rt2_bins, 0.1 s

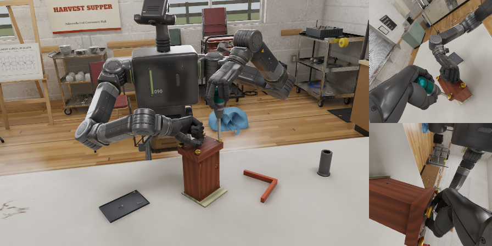R 474 86 198, 37 79 -50, -91 42 -1, 0, tips 17 37 106, 19 56 108, 6 43 74, -10 40 66, -21 39 59. L 465 143 330, 5 -4 -100, -50 87 -6, 26, tips 15 -27 124, 24 -68 125, 6 -69 125, -10 -43 56, -22 -42 50. Base. Camera 1331 -71 654, -91 10 -40, 13 99 -5

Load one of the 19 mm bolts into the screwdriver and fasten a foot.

0 128 128 128 128 128 128 255 128 128 128 128 128 128 128 128 128 128 128 128 128 128 128 128 128 128 128 128 128 224 128 128 128 128 128 128 128 128 128 128 128 128 128 128 128 128 128 128
